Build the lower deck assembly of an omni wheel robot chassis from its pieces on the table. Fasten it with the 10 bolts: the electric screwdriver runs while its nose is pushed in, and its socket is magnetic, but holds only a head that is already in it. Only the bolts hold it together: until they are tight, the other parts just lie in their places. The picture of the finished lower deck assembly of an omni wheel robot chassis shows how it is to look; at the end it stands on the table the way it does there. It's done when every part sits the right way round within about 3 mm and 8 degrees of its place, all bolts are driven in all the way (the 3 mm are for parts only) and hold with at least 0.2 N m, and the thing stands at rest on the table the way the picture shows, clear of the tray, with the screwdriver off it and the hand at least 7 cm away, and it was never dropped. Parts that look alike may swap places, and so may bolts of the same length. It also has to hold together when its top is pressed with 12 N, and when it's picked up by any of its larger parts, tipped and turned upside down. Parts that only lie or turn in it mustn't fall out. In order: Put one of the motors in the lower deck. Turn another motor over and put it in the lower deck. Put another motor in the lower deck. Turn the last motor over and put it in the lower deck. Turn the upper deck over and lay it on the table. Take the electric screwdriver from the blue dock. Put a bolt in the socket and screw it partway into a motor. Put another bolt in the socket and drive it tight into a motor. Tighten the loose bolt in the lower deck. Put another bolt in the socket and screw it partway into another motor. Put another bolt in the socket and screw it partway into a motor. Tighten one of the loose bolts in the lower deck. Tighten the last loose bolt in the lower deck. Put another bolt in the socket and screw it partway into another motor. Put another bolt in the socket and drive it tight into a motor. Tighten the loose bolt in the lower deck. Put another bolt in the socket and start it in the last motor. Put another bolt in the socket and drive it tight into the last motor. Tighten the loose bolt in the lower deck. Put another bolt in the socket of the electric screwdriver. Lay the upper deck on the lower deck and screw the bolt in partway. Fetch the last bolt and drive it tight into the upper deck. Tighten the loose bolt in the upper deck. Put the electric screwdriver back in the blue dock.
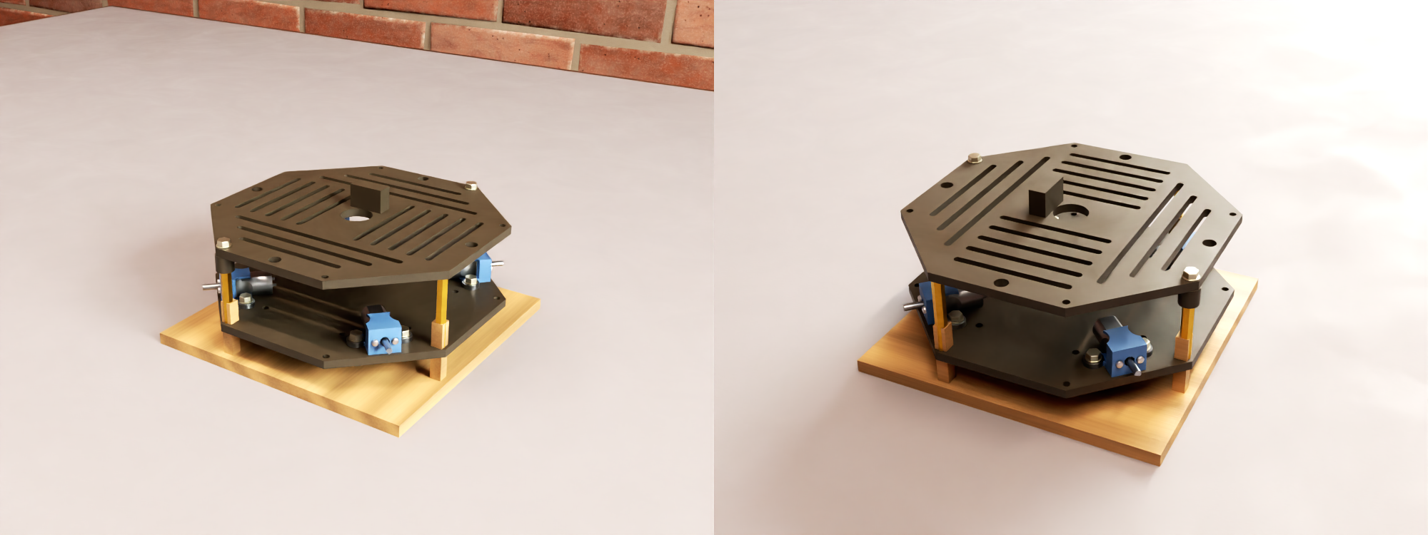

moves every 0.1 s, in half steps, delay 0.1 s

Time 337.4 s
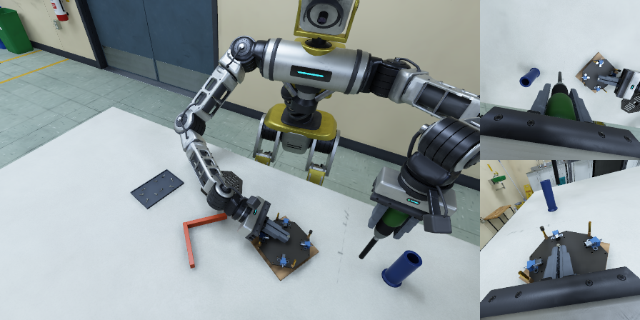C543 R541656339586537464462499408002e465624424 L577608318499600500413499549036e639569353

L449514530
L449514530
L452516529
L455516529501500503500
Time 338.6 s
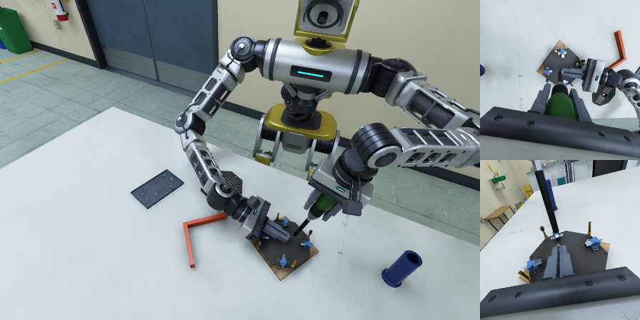C543 R541656339586537464462499408002e465624424 L550620336477597507416477548036e631578351

L495516501
hold
hold
hold
L500498500e497520501
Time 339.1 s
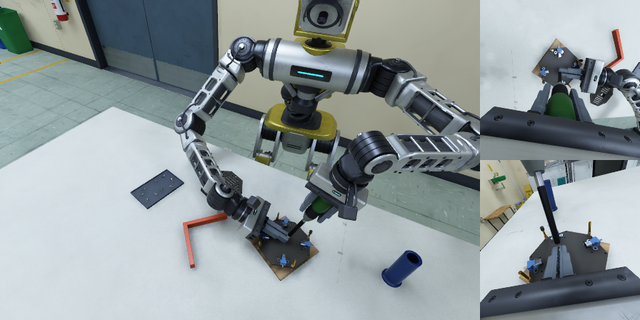C543 R541656339586537464462499408002e465624424 L549623336475596509416474548036e632580351

hold
hold
hold
hold
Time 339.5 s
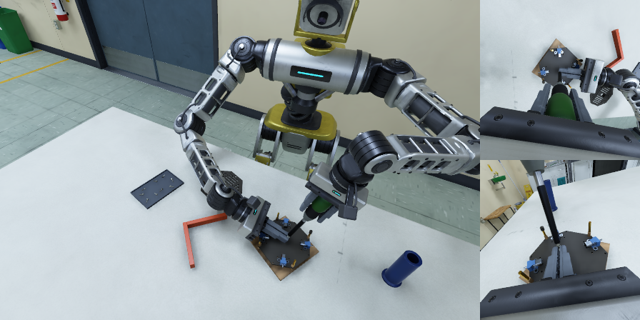C543 R541656339586537464462499408002e465624424 L549623336475596509416474548036e631583351

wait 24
L500502500
L500506500
L500508500
L498506499
L498506499
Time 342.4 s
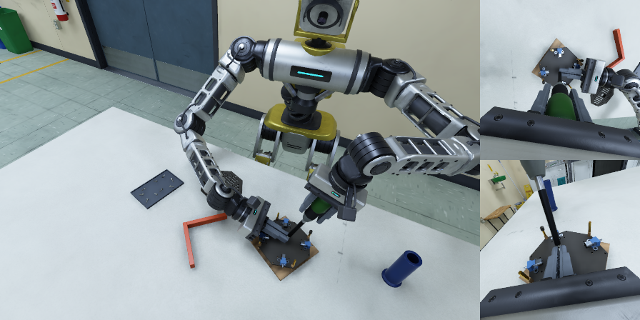C543 R541656339586537464462499408002e465624424 L549624336475596509416474548036e631584351

L497506501
L497510501
L495512501
L495512501
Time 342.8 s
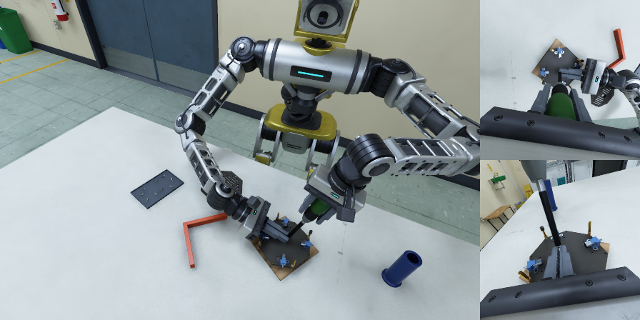C543 R541656339586537464462499408003e465624424 L549625336475596509416474548036e631584351

L496512502
L497510501
L497508501
R502508501502498501500 L499502502
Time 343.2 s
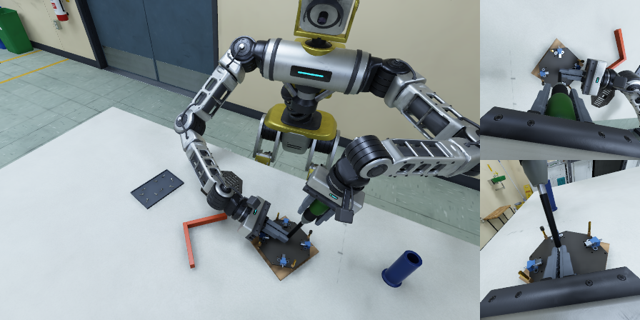C543 R541656339586537464461499408003e465624424 L549626336475596508416474548036e631584351

L499498502
R500500500500500500500 L498500499500500500500
L498504499
hold
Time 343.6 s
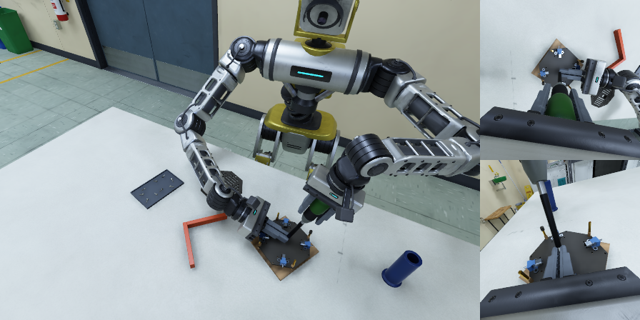C543 R541656339586537464462499408003e466624424 L549625336475597508416474548036e631584351

hold
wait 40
R500500500500500500514
R500500500500500500510
hold
